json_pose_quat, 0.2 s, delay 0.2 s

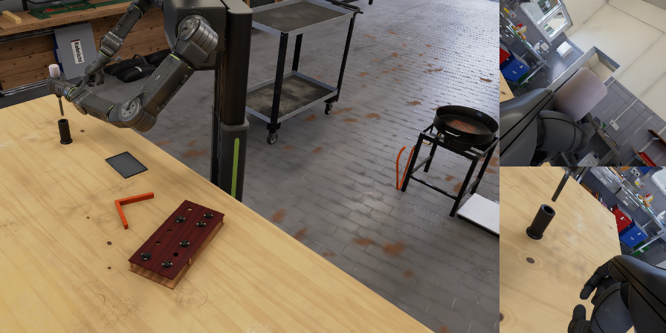R 402 -294 901, 0 0 -100, 97 26 0, 2, tips 14 29 90, 15 50 92, 5 37 62, -8 34 55, -18 33 50. L 533 -150 1032, 0 -100 10, -99 -1 -13, 0, tips 30 -54 86, 17 -31 58, 5 -29 58, -8 -26 55, -18 -25 53. Base. Camera 393 1595 1787, -29 -77 -57, -95 31 8
{"right": {"position": [0.402, -0.294, 0.901], "rotation": [0.001, -0.610, -0.792, -0.001], "gripper": 0.002, "thumb": [0.014, 0.029, 0.090], "index": [0.015, 0.050, 0.092], "middle": [0.005, 0.037, 0.062], "ring": [-0.008, 0.034, 0.055], "little": [-0.018, 0.033, 0.050]}, "left": {"position": [0.533, -0.150, 1.032], "rotation": [0.490, 0.441, -0.506, 0.556], "gripper": 0.000, "thumb": [0.030, -0.054, 0.086], "index": [0.017, -0.031, 0.058], "middle": [0.005, -0.029, 0.058], "ring": [-0.008, -0.026, 0.055], "little": [-0.018, -0.025, 0.053]}, "base": [0.000, 0.000, 0.000]}

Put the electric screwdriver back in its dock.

{"right": {"position": [0.401, -0.293, 0.901], "thumb": [0.015, 0.029, 0.090]}, "left": {"position": [0.536, -0.160, 1.031], "rotation": [0.492, 0.444, -0.521, 0.538], "thumb": [0.029, -0.055, 0.085], "index": [0.018, -0.039, 0.046], "middle": [0.004, -0.037, 0.047], "ring": [-0.009, -0.035, 0.042], "little": [-0.019, -0.033, 0.039]}}
